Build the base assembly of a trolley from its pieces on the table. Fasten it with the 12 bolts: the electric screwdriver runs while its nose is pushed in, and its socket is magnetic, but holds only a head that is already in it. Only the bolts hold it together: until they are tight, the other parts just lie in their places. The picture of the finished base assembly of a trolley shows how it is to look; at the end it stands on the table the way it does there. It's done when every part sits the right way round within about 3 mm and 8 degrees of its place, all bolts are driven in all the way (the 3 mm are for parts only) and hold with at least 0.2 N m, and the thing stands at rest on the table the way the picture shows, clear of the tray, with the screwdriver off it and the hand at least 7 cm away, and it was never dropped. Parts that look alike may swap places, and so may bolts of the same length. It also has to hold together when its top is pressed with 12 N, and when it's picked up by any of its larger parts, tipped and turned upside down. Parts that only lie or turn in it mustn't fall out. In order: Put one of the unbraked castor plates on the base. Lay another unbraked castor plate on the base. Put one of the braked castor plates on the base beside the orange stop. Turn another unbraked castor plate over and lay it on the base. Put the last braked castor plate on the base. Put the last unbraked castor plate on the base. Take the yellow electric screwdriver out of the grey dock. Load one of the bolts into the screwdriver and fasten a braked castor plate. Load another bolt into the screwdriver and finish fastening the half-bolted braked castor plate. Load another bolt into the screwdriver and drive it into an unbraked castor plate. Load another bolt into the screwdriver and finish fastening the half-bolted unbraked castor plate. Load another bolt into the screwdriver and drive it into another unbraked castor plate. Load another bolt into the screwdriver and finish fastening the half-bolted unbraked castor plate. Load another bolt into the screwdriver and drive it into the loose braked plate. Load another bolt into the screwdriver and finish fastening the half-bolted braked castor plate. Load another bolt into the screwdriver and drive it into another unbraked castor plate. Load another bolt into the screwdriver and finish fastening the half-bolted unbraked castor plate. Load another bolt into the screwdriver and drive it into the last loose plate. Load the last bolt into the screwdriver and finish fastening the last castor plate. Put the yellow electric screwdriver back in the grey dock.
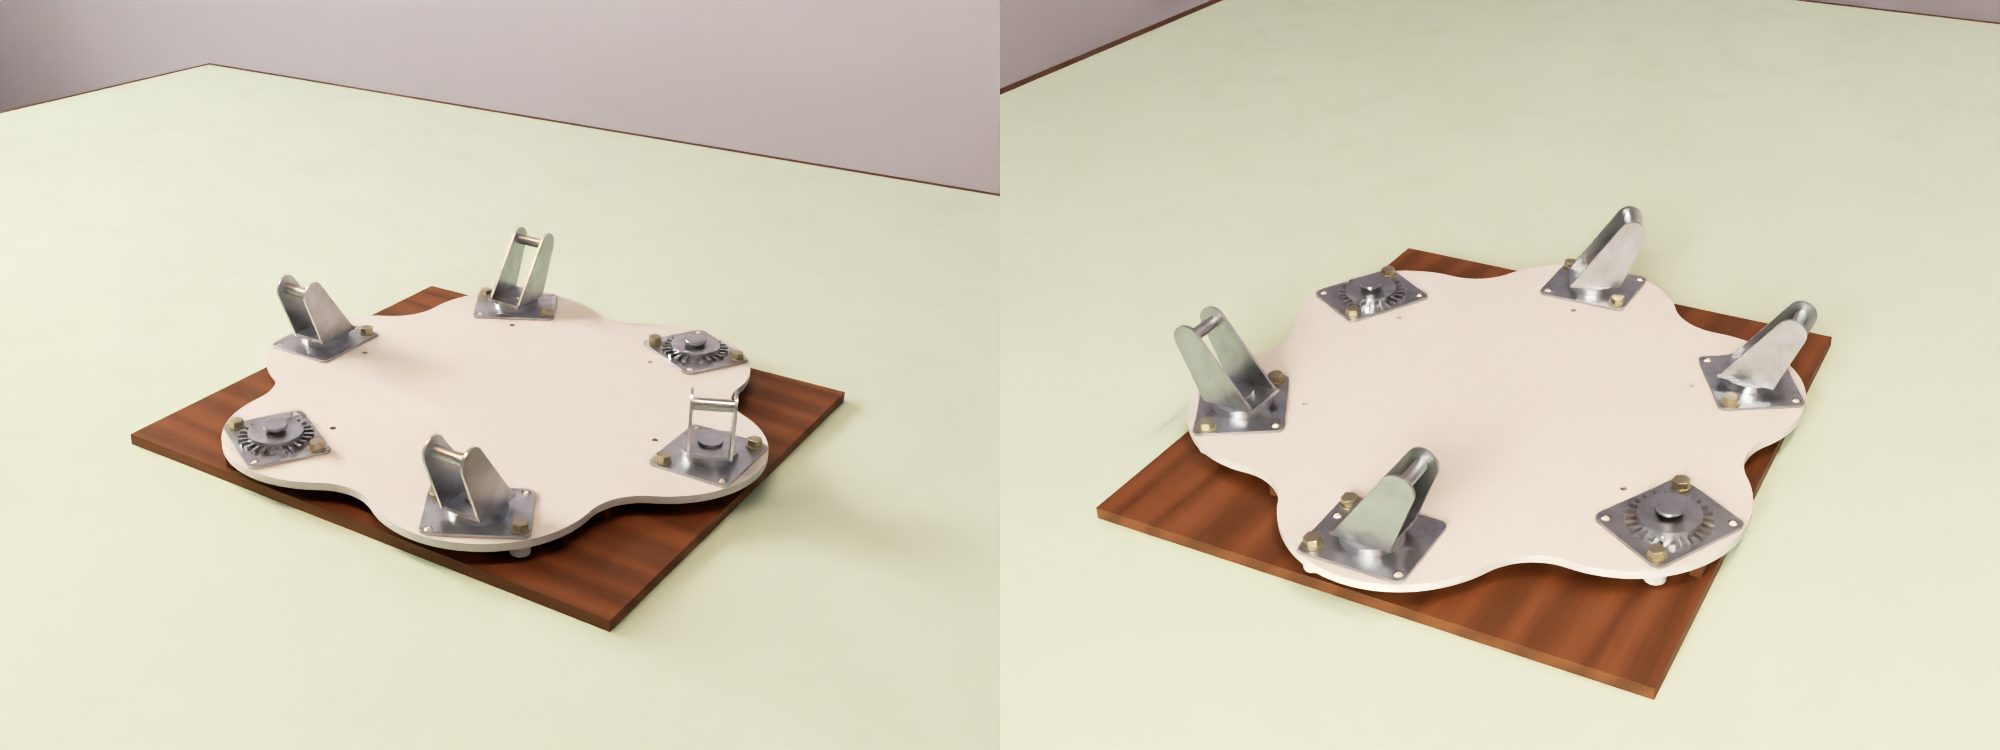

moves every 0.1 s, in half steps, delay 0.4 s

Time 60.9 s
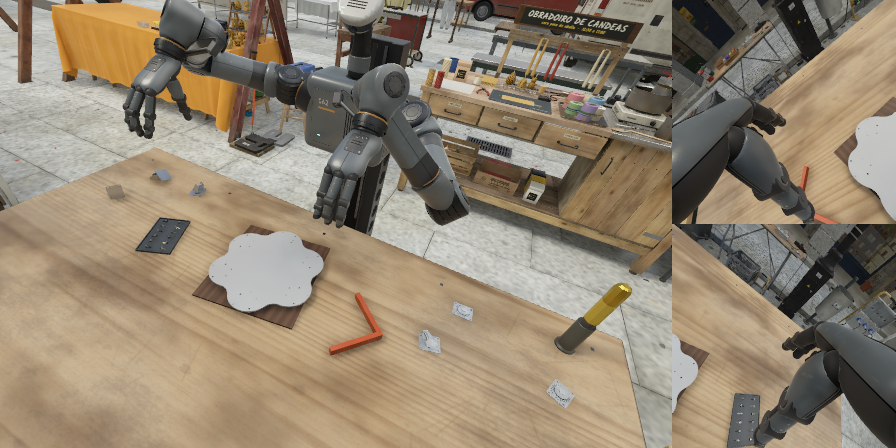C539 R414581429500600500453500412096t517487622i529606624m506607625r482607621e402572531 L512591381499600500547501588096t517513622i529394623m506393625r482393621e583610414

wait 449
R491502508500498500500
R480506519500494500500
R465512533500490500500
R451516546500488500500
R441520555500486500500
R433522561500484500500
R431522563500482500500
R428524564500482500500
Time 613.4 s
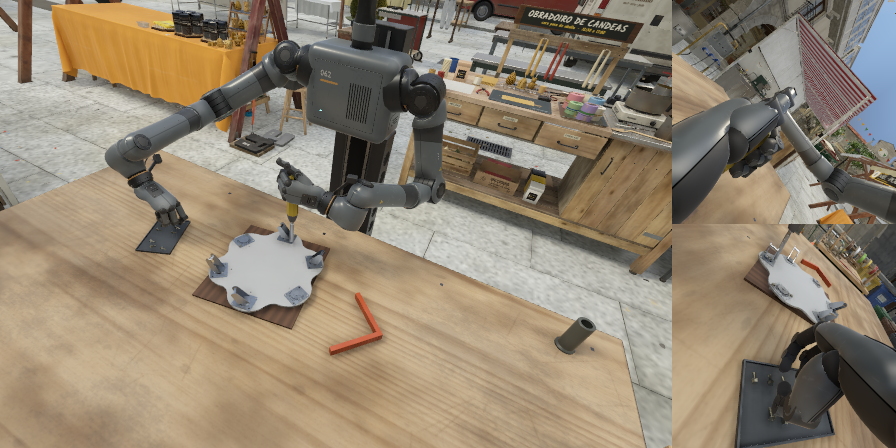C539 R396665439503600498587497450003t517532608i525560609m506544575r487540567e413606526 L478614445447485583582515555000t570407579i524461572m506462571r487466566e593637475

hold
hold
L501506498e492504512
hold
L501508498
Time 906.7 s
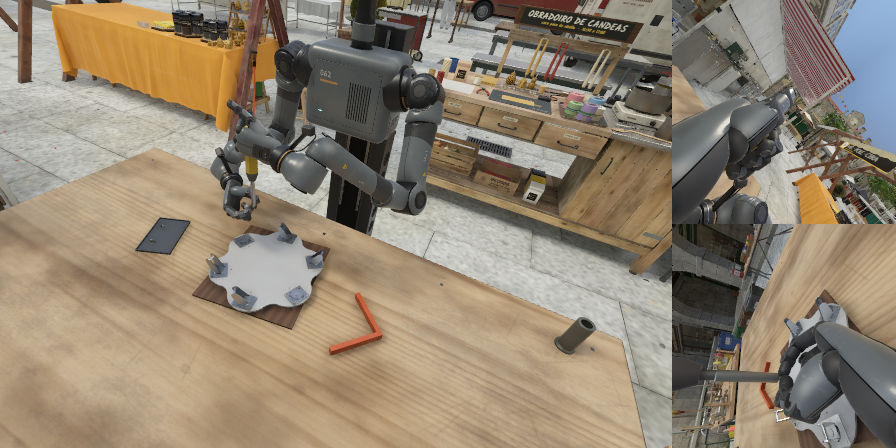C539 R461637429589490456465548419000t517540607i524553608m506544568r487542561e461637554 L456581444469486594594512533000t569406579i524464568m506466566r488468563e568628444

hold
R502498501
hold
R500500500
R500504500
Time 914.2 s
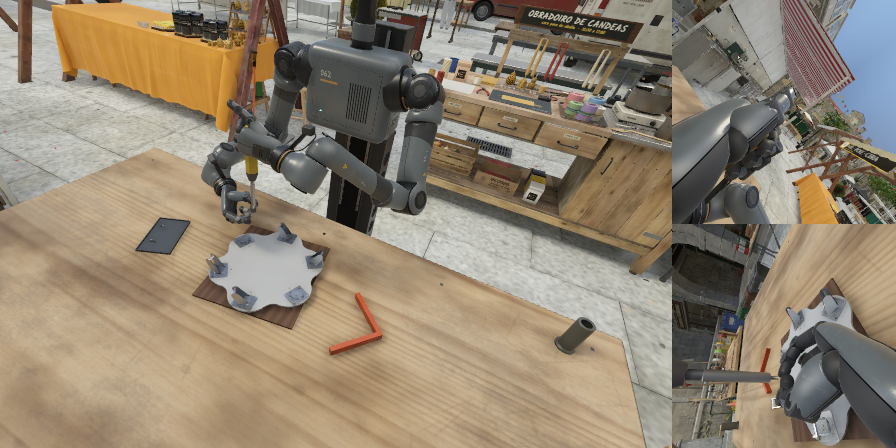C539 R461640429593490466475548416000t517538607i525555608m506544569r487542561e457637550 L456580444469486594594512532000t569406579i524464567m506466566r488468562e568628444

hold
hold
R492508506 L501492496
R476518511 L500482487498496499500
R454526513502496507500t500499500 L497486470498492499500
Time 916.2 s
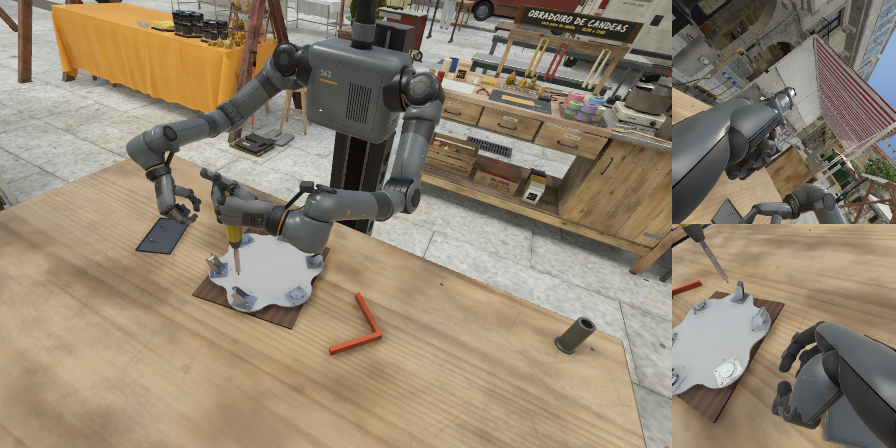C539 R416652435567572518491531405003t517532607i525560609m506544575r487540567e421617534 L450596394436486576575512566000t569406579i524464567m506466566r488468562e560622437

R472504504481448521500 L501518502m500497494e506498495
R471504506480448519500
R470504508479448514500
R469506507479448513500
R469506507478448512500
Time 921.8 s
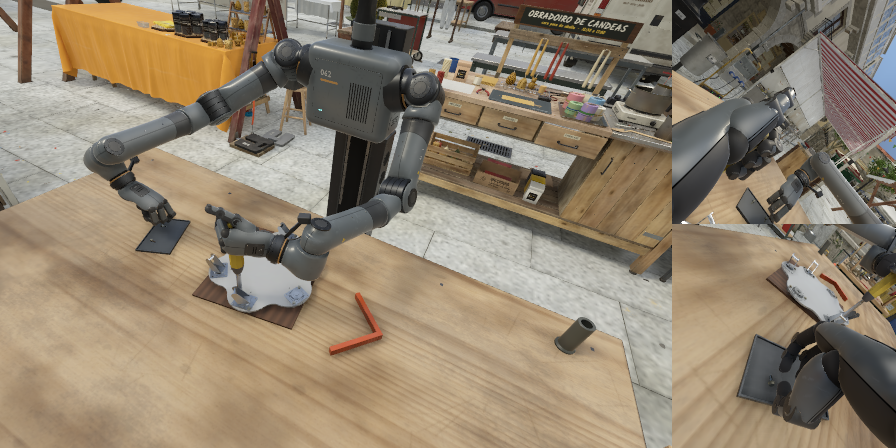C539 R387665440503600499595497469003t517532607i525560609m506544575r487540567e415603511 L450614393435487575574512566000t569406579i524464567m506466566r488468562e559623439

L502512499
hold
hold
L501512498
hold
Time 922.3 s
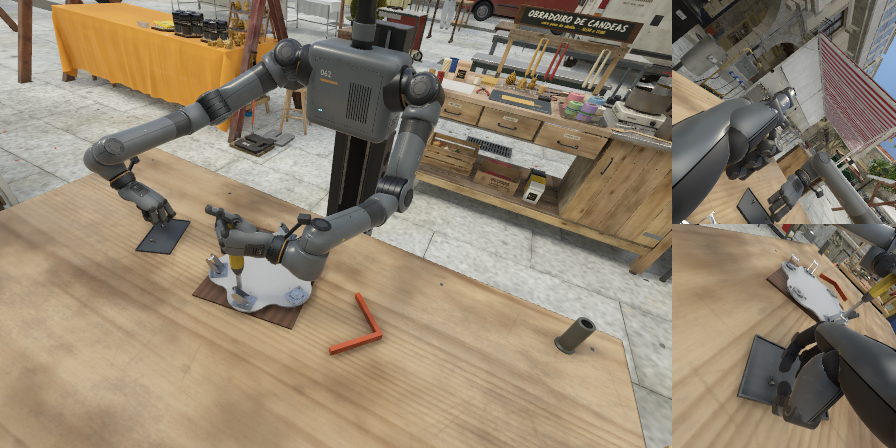C539 R387665440503600499595497469003t517532607i525560609m506544575r487540567e415603511 L450614393435487575574512566000t569406579i524464567m506466566r488468562e557624441

hold
L501512498
hold
R500506500
R501514504499502502500 L501512498
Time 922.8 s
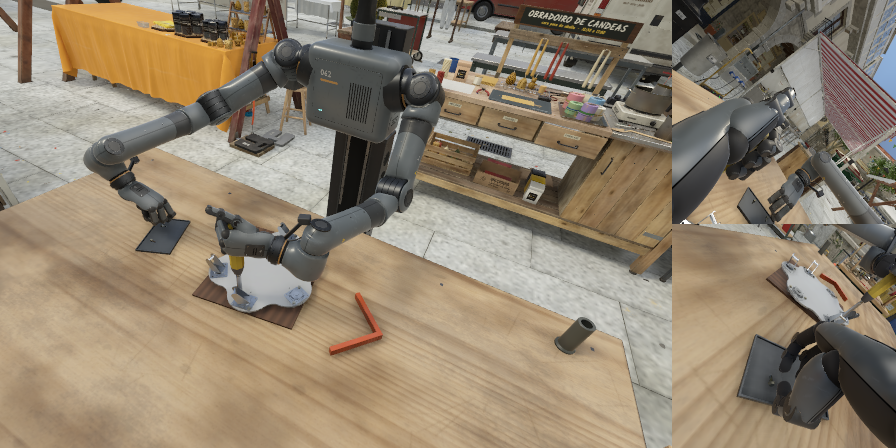C539 R387665440503600499595497469003t517532607i525560609m506544575r487540567e415603511 L450615393435487575574512566000t569406579i524464567m506466566r488468562e557624441

R500516506
R499514504 L501512498
R498512501
R500512500
R501510498 L501512498
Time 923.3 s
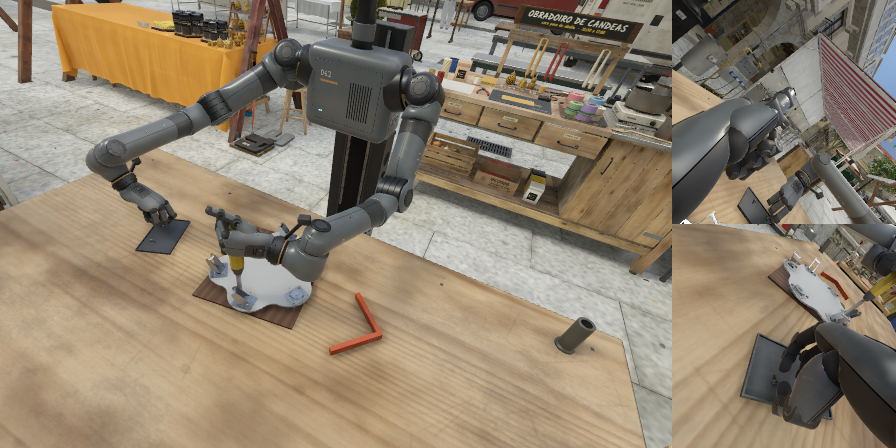C539 R387667441502600499595498468003t517532607i525560609m506544575r487540567e415604512 L450615393435487575574512566000t569406579i524464567m506466566r488468562e556624441

R501510498
R499506498 L502512499
R498504499
L501512498
Lm500497493
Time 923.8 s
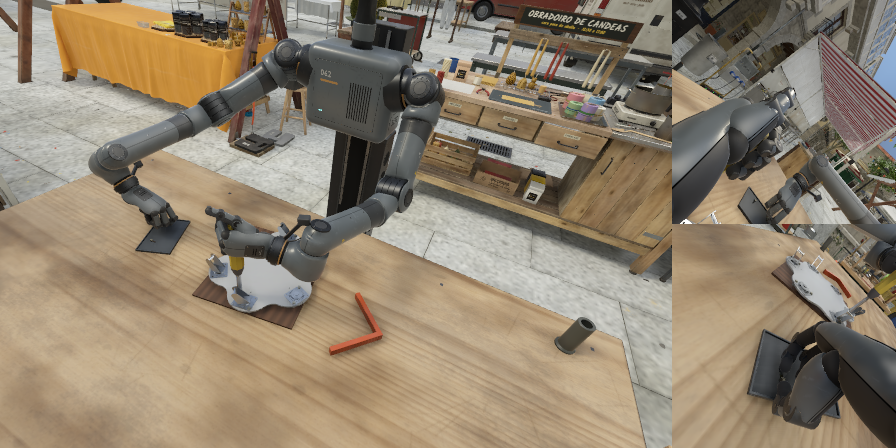C539 R387670441502600498595497468003t517532607i525560609m506544575r487540567e415604512 L450615393435487575574512566000t569406579i524464567m506466566r488468562e556624441

R501500498
Rt500502500i500499500
hold
R499502498t501504499i500497499m500500497r500500497
Ri500497499
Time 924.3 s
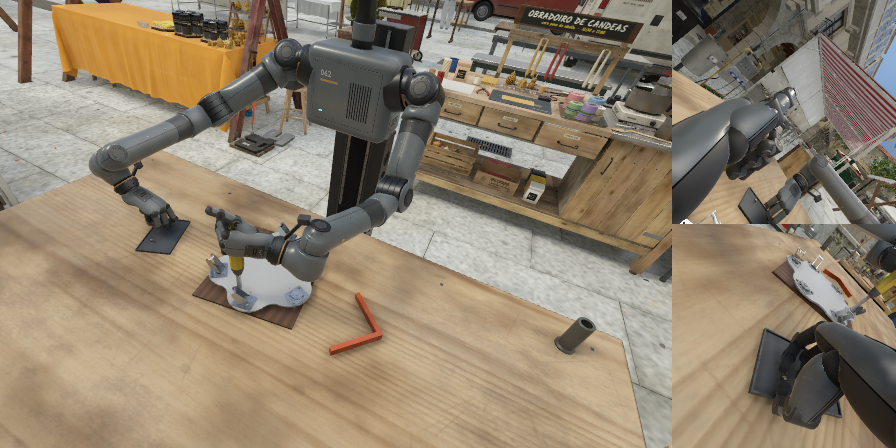C539 R387671441502600498595498468003t517532607i525560609m506544575r487540567e416604512 L450615393435488575574512567000t569406579i524464567m506466566r488468563e556624441

Rm500500497r500500497
Rt500501500m500500497r500500497
Rt500501500i500499500m500500497r500500497
Rt500502500i500498500m500500497r500500497
Rm500500497r500501498
Rr500501498
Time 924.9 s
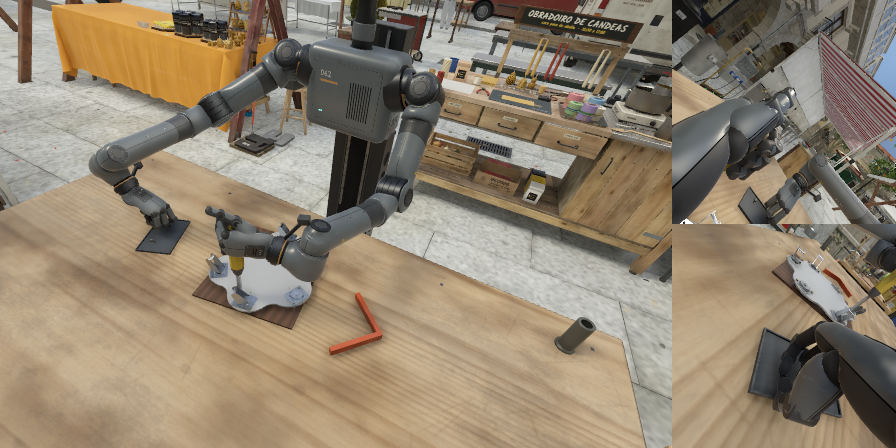C539 R386671441502600499595498468000t518536606i525557608m506544571r487540564e416604511 L450615393435488575574512566000t569406579i524464567m506466566r488468563e556624441

Rt500502500i500498500r500501499
hold
Ri500498499
Rt500502499i500498499
Rm500500499
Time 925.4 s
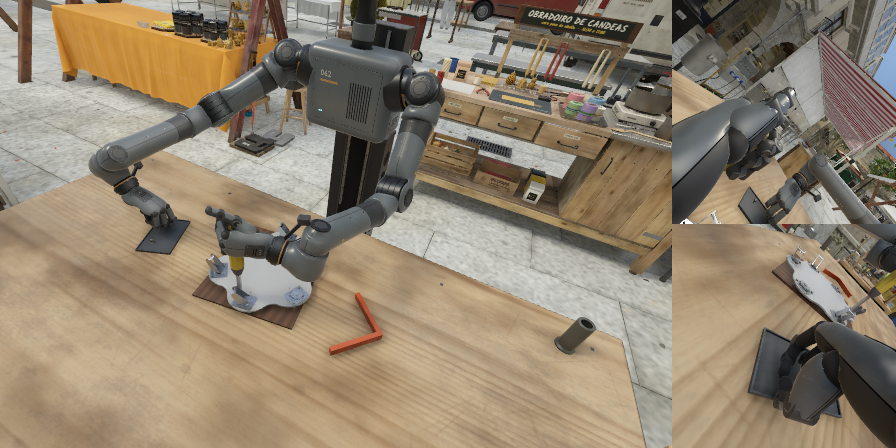C539 R386671441502600498595498468000t518538607i525555608m506544567r487541560e416604511 L450615393435488575574512566000t569406579i524464567m506466566r488468563e556624441

Rr500500499
hold
hold
hold
hold
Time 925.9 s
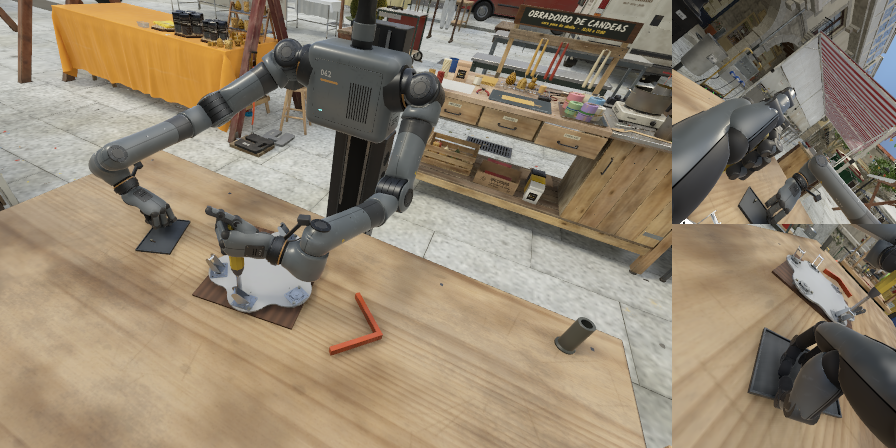C539 R386671441502600498595498468000t518539607i525554608m506544566r487541559e416604511 L450615393435488575574512566000t569406579i524464567m506466566r488468563e556624441

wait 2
R501500498500504500500
R502498499500510500500m500500501r500500501
R506498500500518500500
R510498501500526500500
R511500503501534498500m500500501r500500501
R510500501501536498500i500499500
R508502500500536500500m500500501r500500501
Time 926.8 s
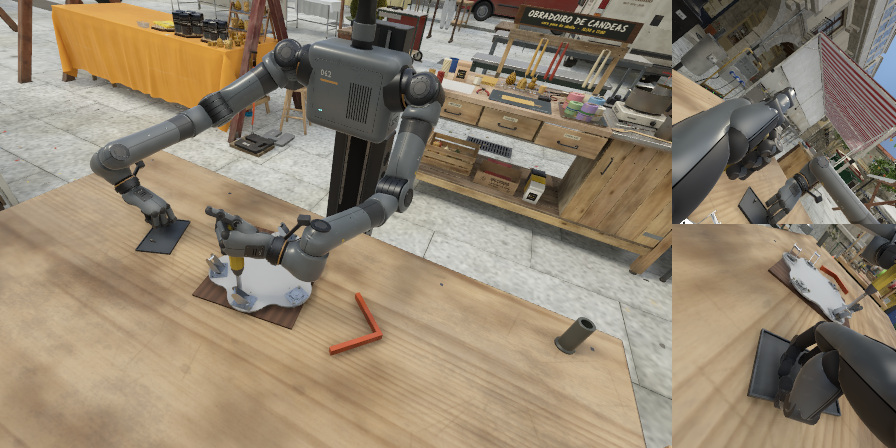C539 R387670441502600498593498463000t518539607i525554608m506544566r487541559e415605513 L450615393435488575574512566000t569406579i524464567m506466566r488468563e556624441

R504502499498536499500t500501500
R502500501498536499500i500498499m500500501
R500500500500536500500t500501500
R501502498500538500500
R502502499500536500500t501502499
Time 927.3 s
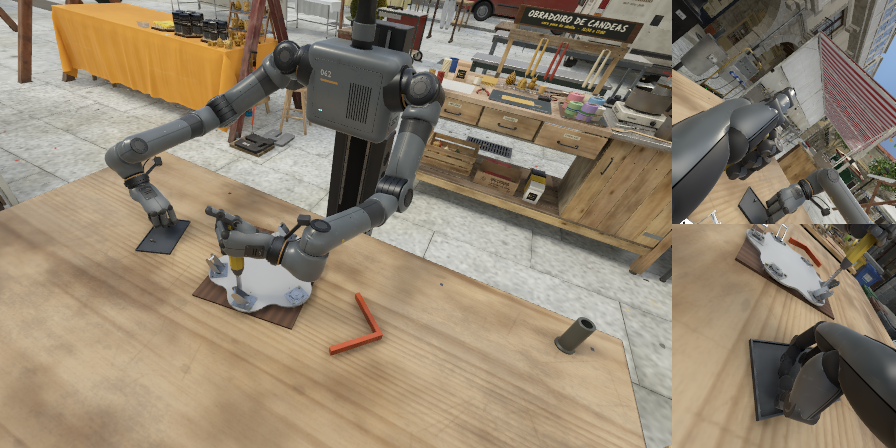C539 R390670442501600498576498435000t518539607i525554609m506544568r487541560e416611526 L450615393435488575574512566000t569406579i524464567m506466566r488468563e556624441

R502502499500536500500 L501514498
R502502499498536499500r500500501e510508535
R502502499498536499500
R502502499500536500500
R502502499500536500500
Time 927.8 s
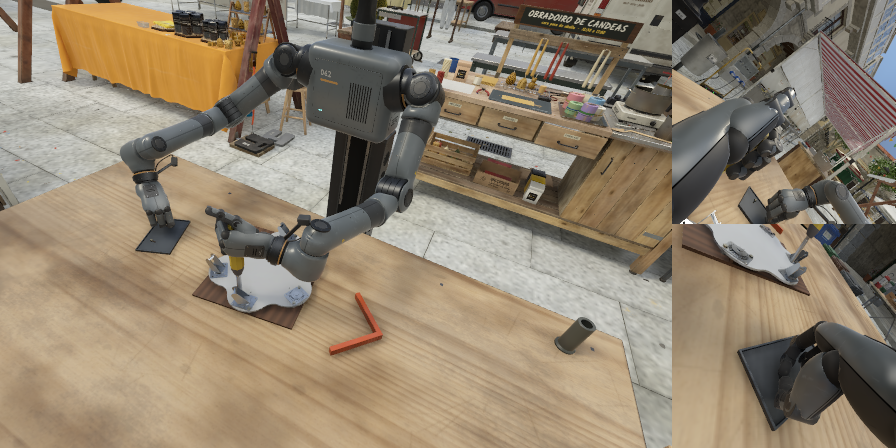C539 R390670442501600498545498411000t518539607i525554608m506544568r487541560e420616539 L450615393435488575574512566000t569406579i524464567m506466566r488468563e556624441

R502502499500536500500
R502502499500536500500
R502502499500536500500
R501502498500538500500
R501502498502538501500
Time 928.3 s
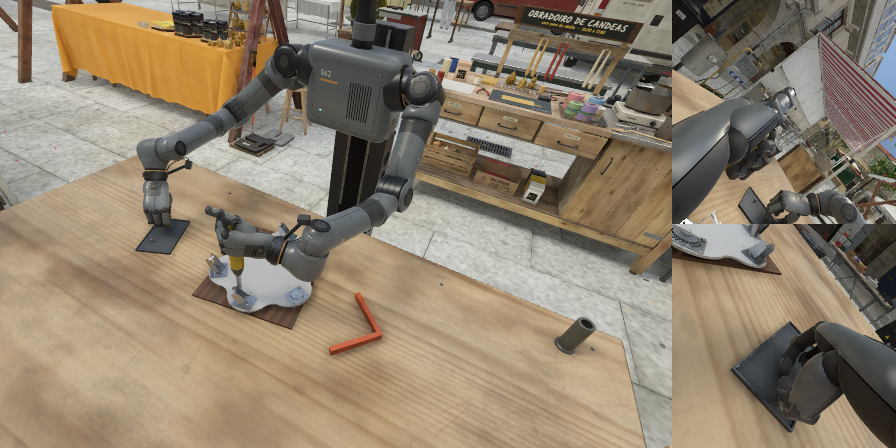C539 R391670442500600497515497401000t518539607i525554608m506544568r487541561e423618545 L450615393435488575574512566000t569406579i524464567m506466566r488468563e556624441

R502502499502536501500
R502502499500536500500
R502502499500536500500
R502502499500536500500
R502502499500532500500
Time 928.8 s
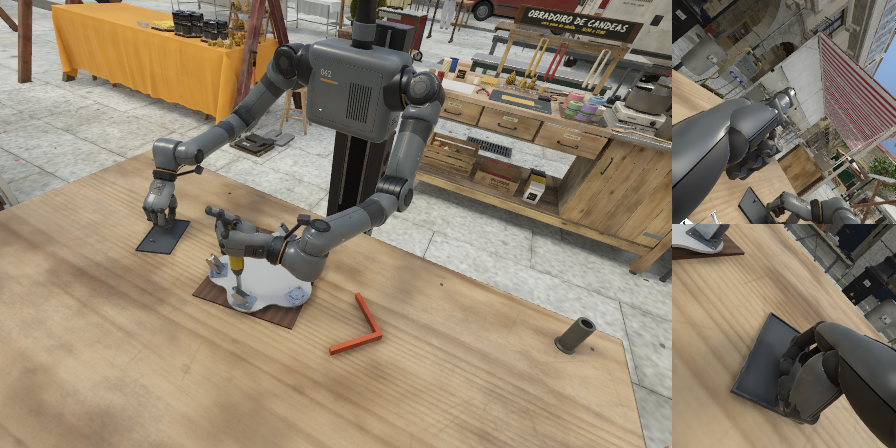C539 R391670442499600497480497402000t518539607i525554608m506544568r487541561e430624548 L450615393435488575574512566000t569406579i524464567m506466566r488468563e556624441

R501506498502524501500
R501508498502514501500
R501504498500506500500
R499502498
R499502498
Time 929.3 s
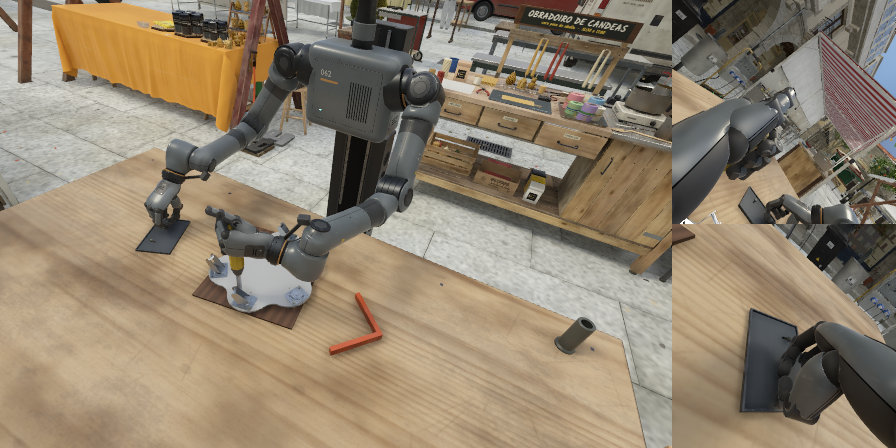C539 R392670442499600497449497414000t518539607i525554608m506544568r487541561e438630547 L450615393435488575574512566000t569406579i524464567m506466566r488468563e556624441

hold
hold
hold
Rt500501500i500499500
Rt500499500i500501500
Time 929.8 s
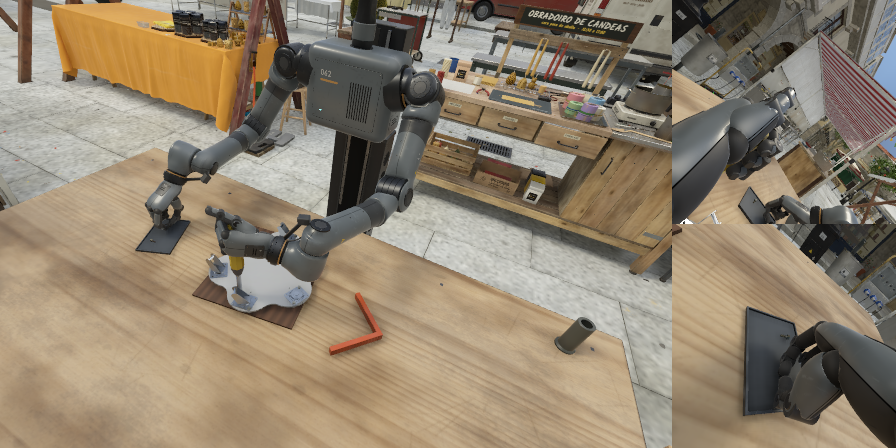C539 R392671442499600498446497416000t518539607i525554608m506544568r487541561e440631546 L450615393435488575574512566000t569406579i524464567m506466566r488468563e556624441

Rt500498500i500502500
Rt500497500i500503500
Rt500495500i501505500m500500503r500499502
Rm500500504r500499504
Ri500503500m500500505r500499504
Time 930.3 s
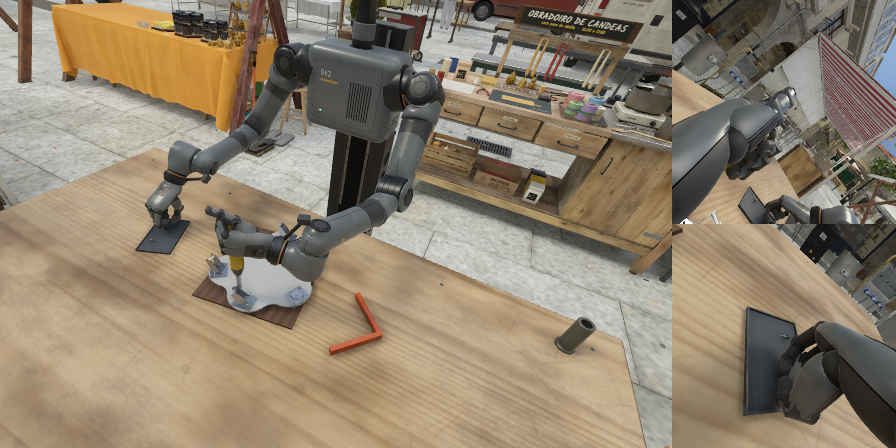C539 R392671442499600498446497416000t518539607i525554609m506544568r487541561e440631546 L450615393435488575574512566000t569406579i524464567m506466566r488468563e556624441

Rr500500503
Rm500500502
Rm500500501r500500501
Rm500500501
R499500498
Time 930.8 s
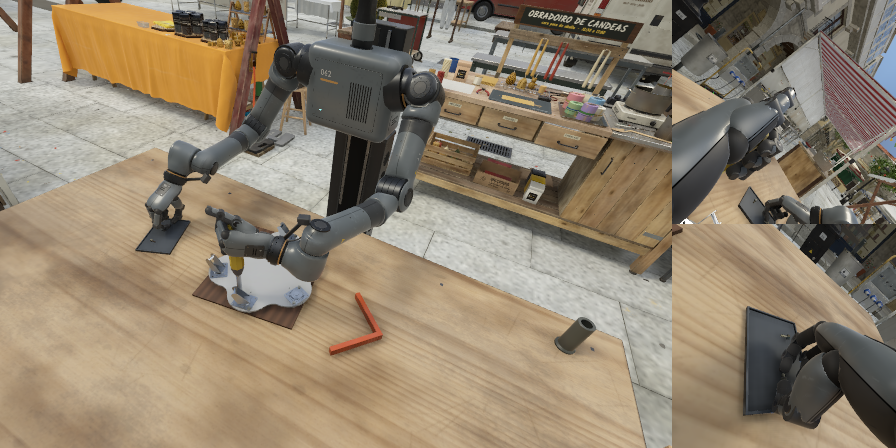C539 R392671442499600498446497416001t518533607i525560609m506544573r487540565e440631546 L450615393435488575574512566000t569406579i524464567m506466566r488468563e556624441

R499490498
R501480498500498500500
R499482498500488500500
R497490497501476498500t500499500
R497496495499464496500
R496500493497452495500
R496500493498446493500
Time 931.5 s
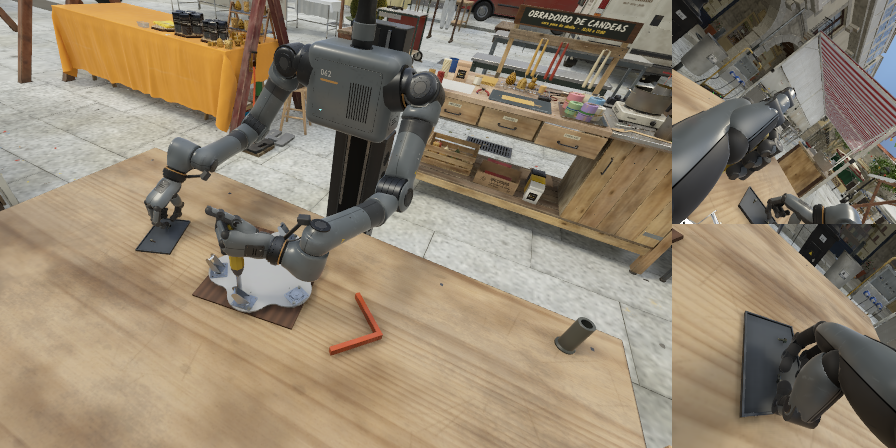C539 R392667442498600497449497414002t518533607i525560609m506544575r487540566e439630546 L450615393435488575574512566000t569406579i524464567m506466566r488468563e556624441

R496500493498444493500e455468489
R496500493500442494500
R496500493500442492500t500501500
R496500493502442492500
R497500491502442492500
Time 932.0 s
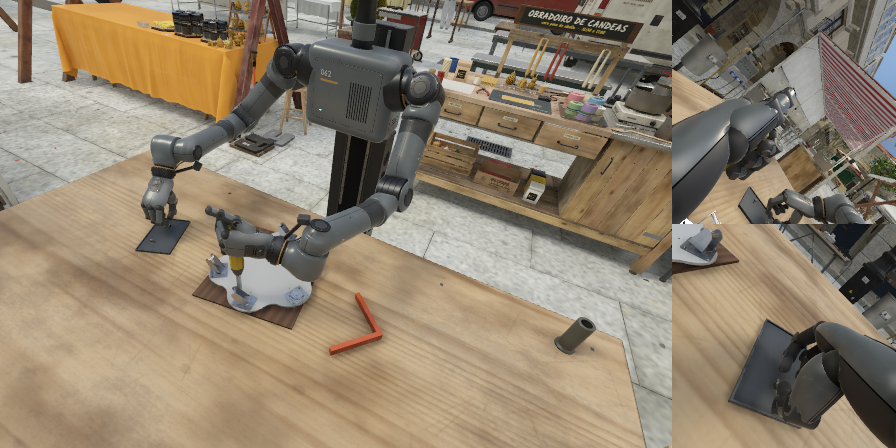C539 R392666441504600497486497401003t518532607i525560609m506544575r487540567e429624548 L450615393435488575574512566000t569406579i524464567m506466566r488468563e556624441

R495500490502442492500
R497500491504444493500
R499500491504452495500
R498502493503460497500
R499502496502470499500
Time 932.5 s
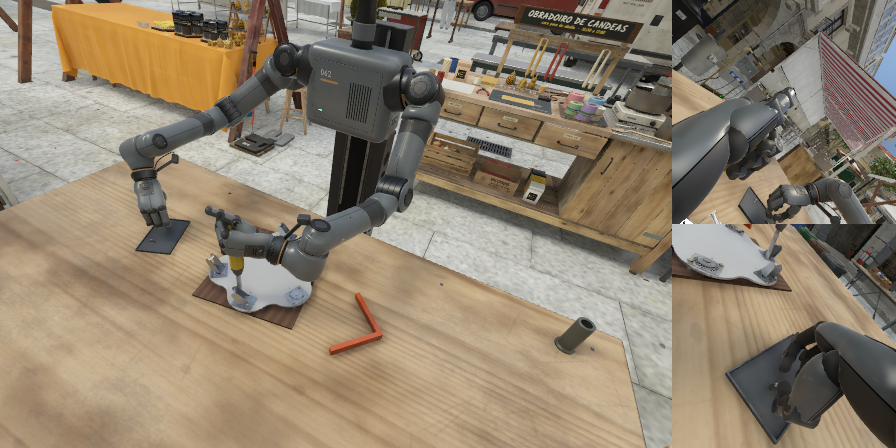C539 R391666440510599502540497408002t518533607i525560609m506544575r487540567e419615537 L450615393435488575574512566000t569406579i524464567m506466566r488468563e556624441

R499500496502482499500
R499502498502492499500
hold
hold
hold
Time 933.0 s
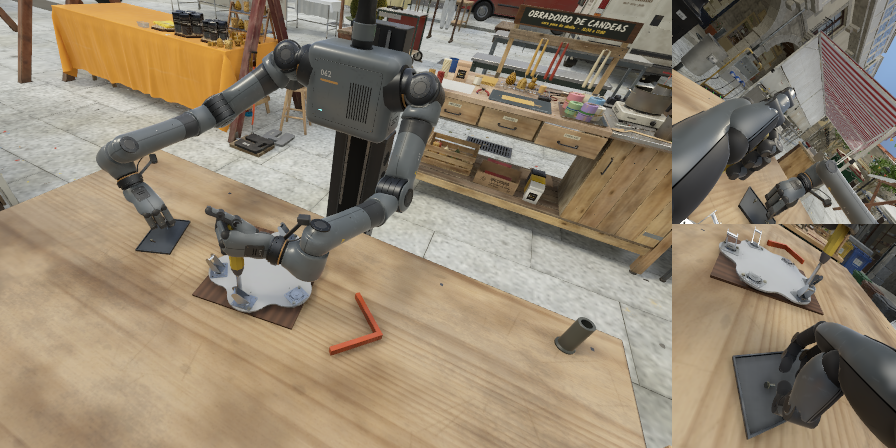C539 R391666438512599509573497431002t518533607i525560609m506544575r487540567e416608519 L450615393435488575574512566000t569406579i524464567m506466566r488468563e556624441

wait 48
R501502498500498500500
R502506501500494500500
R501510502500490500500
R501512504502488501500
R501512502502490501500
R500512500500494500500
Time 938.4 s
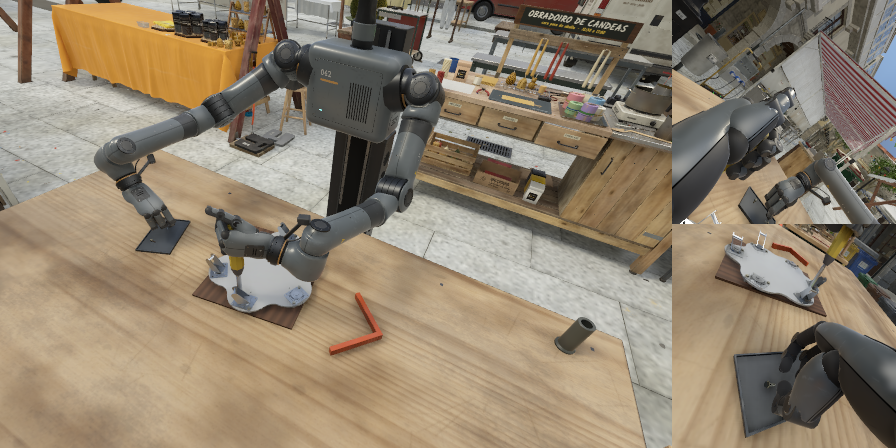C539 R391666438512599509573497432002t518533607i525560609m506544575r487540567e416608518 L450615393435488575574512566000t569406579i524464567m506466566r488468563e556624441

R500512500
R501510498
R501508498
R499508498
R498508499
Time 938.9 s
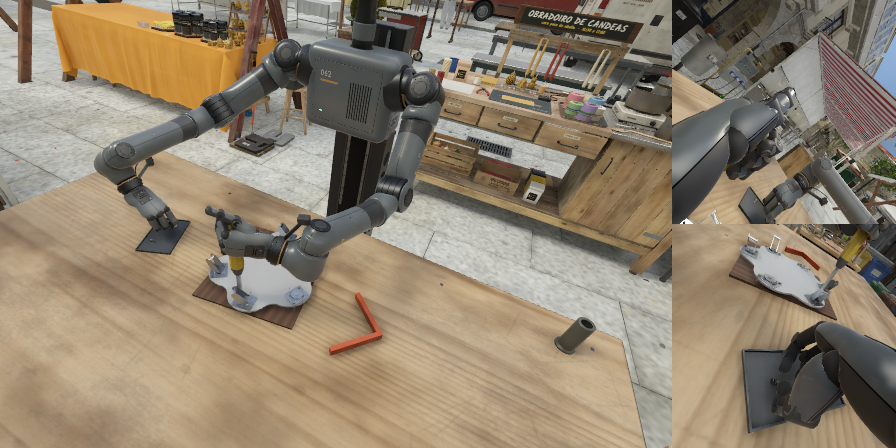C539 R391669440511599510579497439002t518533607i525560609m506544575r487540567e416607515 L450615393435488575574512566000t569406579i524464567m506466566r488468563e556624441

R499508498
R501506498
R501506498
R499506498
R499506498
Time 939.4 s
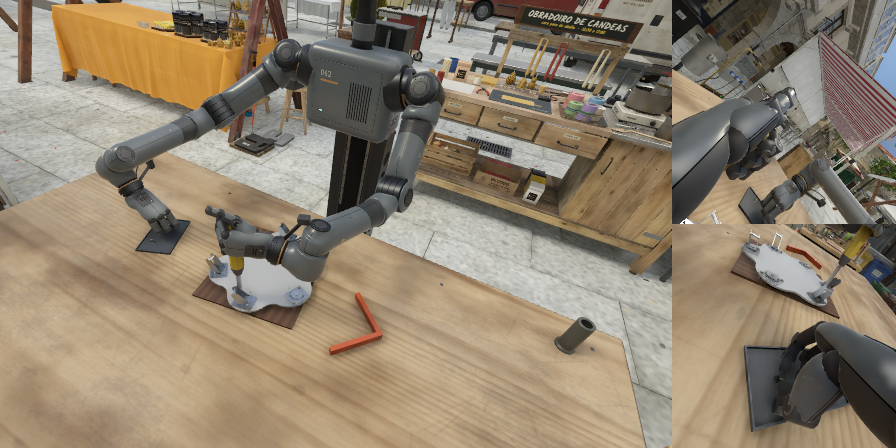C539 R391671440511599510579497439002t518533607i525560609m506544575r487540567e416607515 L450615393435488575574512566000t569406579i524464567m506466566r488468563e556624441

R499506498
R499502498t499499501
hold
hold
hold
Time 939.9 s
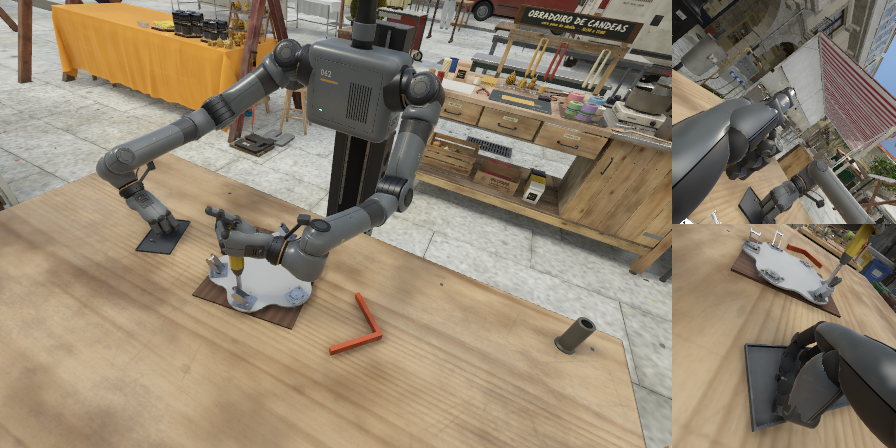C539 R391672440511599510579497439002t518533607i525560609m506544575r487540567e417607514 L450615393435488575574512566000t569406579i524464567m506466566r488468563e556624441

hold
Rt499499501
hold
Rt500502500i500498500
Rt500502499i500498499m500500499r500500499
Rt501503499i500497499m500500497r500500497
R501502498t500503499
R501502498t500502500m500500497r500500497
Ri500499500m500500497r500500497
Rt500501500i500499500m500500497r500500497
Rt500502500i500498500m500500497r500500497
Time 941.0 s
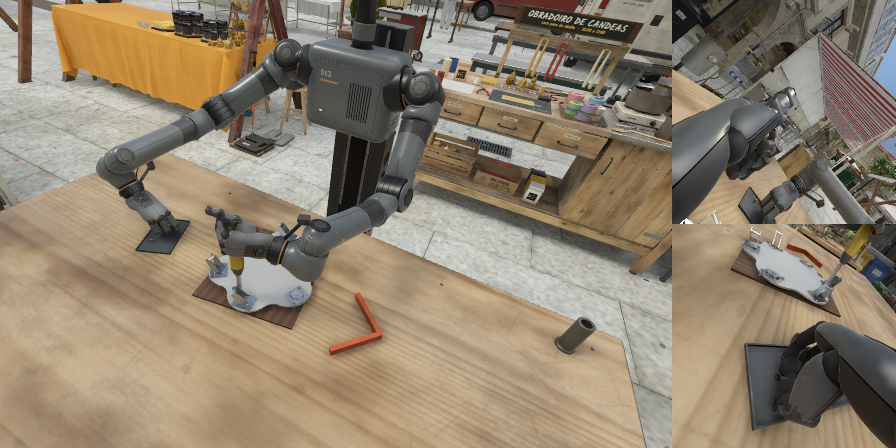C539 R391672440511599510579497439000t518535607i525558608m506544574r487540565e417607514 L450615393435488575574512566000t569406579i524464567m506466566r488468563e556624441

R501504498t500501500i500499500m500500497r500501498
Rt500502500i500498500
Rr500501499
Rm500500499
Rt500502500i500498500
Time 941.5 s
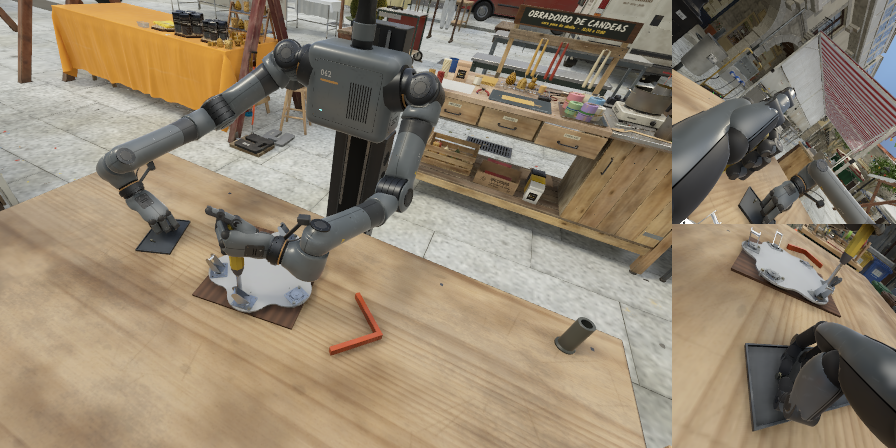C539 R391672440511599510579497439000t518537607i525556608m506544569r487540560e417608514 L450615393435488575574512566000t569406579i524464567m506466566r488468563e556624441

R498504499
Ri500498499
hold
Ri500498499
hold
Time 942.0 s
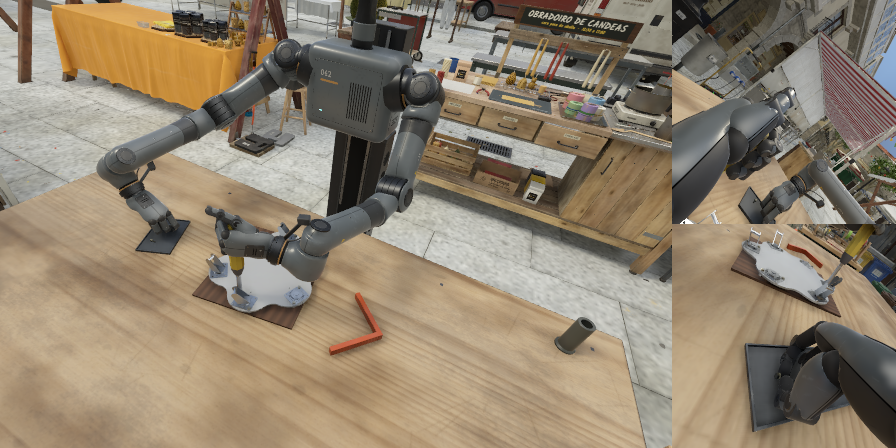C539 R392672440511599510579497439000t518539606i525554608m506544566r487542559e417608514 L450615393435488575574512566000t569406579i524464567m506466566r488468563e556624441

hold
Re516514490
Rt500502500i500497499
R501498498i500497498m500500501r500500501
R501492498m500500502
R501488498i500497498r500500502
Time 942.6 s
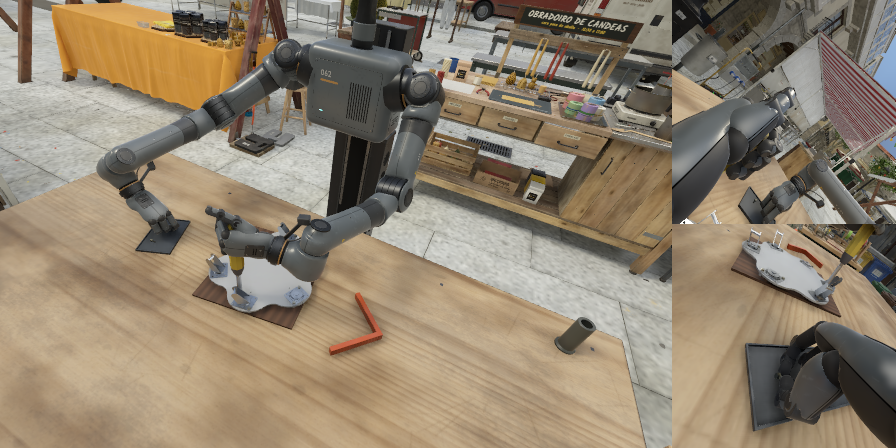C539 R392672440511599510579497439000t518540606i525554608m506544566r487542559e417608514 L450615393435488575574512566000t569406579i524464567m506466566r488468563e556624441

R499490498
R499494498m500500501
hold
hold
hold
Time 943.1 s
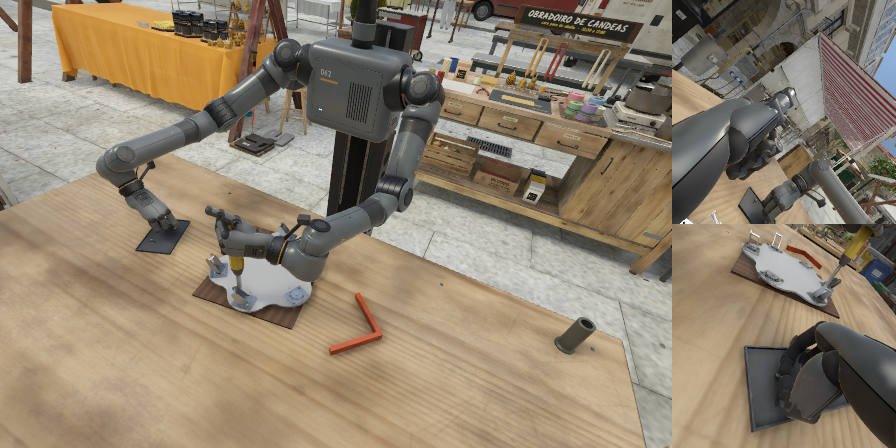C539 R392671440511599510579497439000t517540607i525553608m506544568r487542560e418609514 L450615393435488575574512566000t569406579i524464567m506466566r488468563e556624441

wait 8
Ri500496498
Rt501502500
hold
Rt501503499
hold
hold
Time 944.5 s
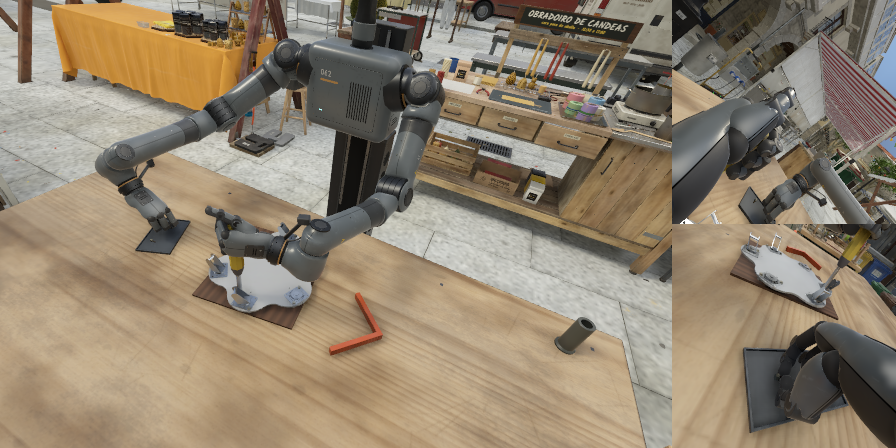C539 R392670440511599510579497439000t517540607i524553609m506544569r487542561e418609514 L450615393435488575574512566000t569406579i524464567m506466566r488468563e556624441

hold
hold
hold
hold
hold
Ri500496497
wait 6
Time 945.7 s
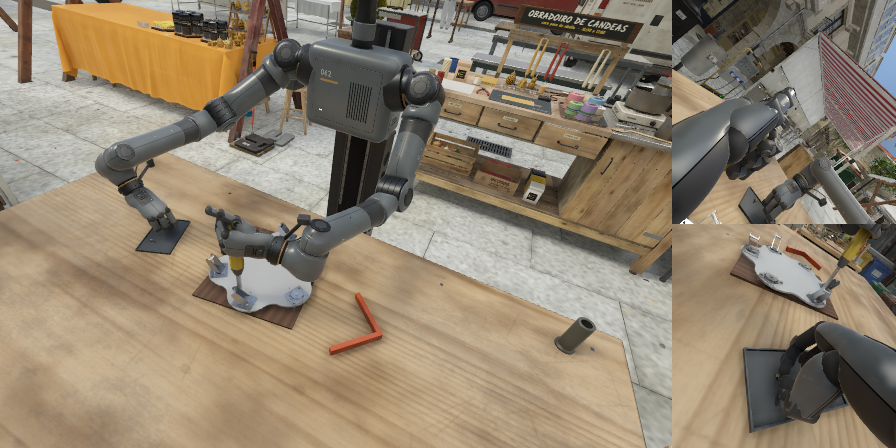C539 R392670440511599510579497439000t517540607i524553609m506544569r487542561e418609514 L450615393435488575574512566000t569406579i524464567m506466566r488468563e556624441

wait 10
R501490498 L503508497
R501472498502502499500 L503500497e507502498
R507458496507512498500t502502500 L502486499e514498490
R521454494516528496500 L501472498
R533462493523540492500 L500446500i500499495e514492488
R537472495526548489500 L501422502
R537482495525550487500 L504418520498504499500
R536488492524550484500 L505428552498512499500
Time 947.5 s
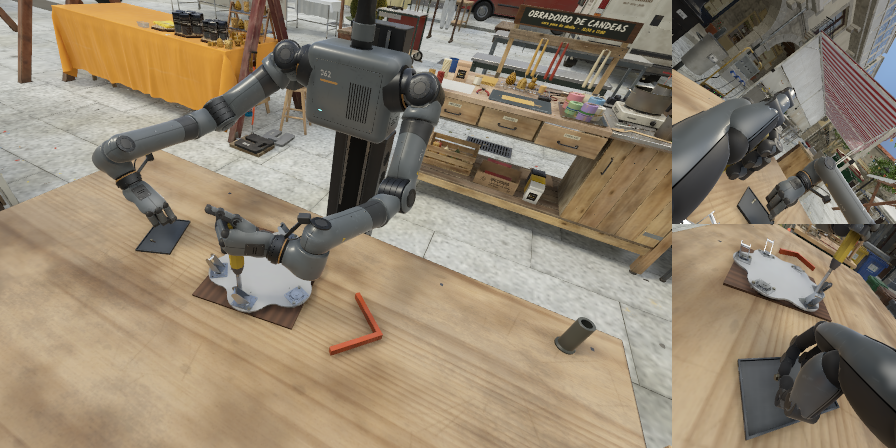C539 R394662439514598515572500431000t518540607i524553609m506544569r487542561e417610518 L450612392435486575574511567000t569406579i524464567m506466566r488468562e559624440

R536492492522550482500 L508444576500516500500
R537492495521550479500t501502499 L511456589500520500500
R539492497520550477500 L513466596498522499500
R540494498518550474500 L511470600498524499500
R543494496518548470500 L510470597498524499500e515506507
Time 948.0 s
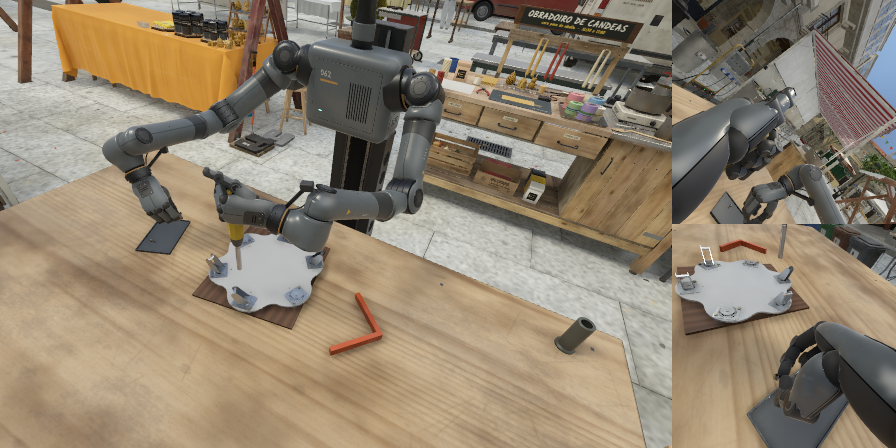C539 R403657437534591526538512408000t518540607i524553609m506544569r487542561e419613522 L451594400439486578577512562000t569406579i524465567m506466566r488469562e562622438

R545492495514544467500 L508470597498522499500
R552492495514542462500 L509474588500520500500
R556492496511538457500 L510476576499518502500
R559492497508534454500 L508482557498514501500
R564492495506532452500 L505488537498510499500
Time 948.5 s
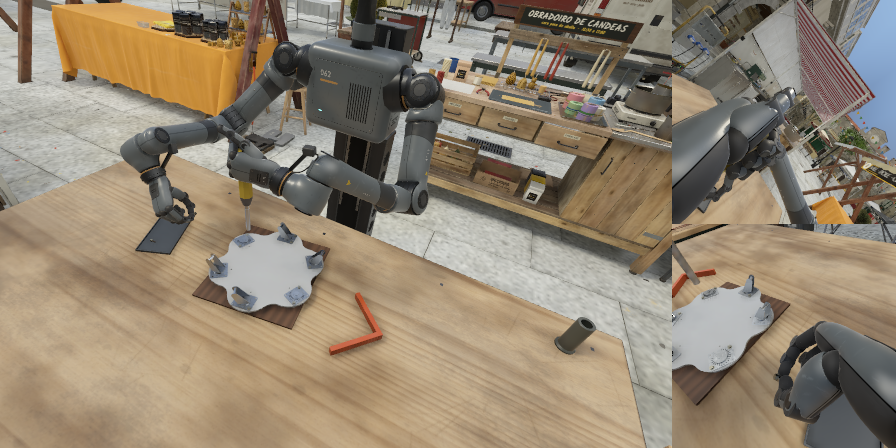C539 R417654435568571516495527404000t518540607i524553609m506544569r487542561e426622530 L454585430458487590589511543000t569406579i524465567m506466566r488469562e568626441

R567490493503530451500 L502492520498506499500
R569492492499526448500 L501496509
R569494492497522449500 L501498502
R569490494496520453500
R562486494495518461500
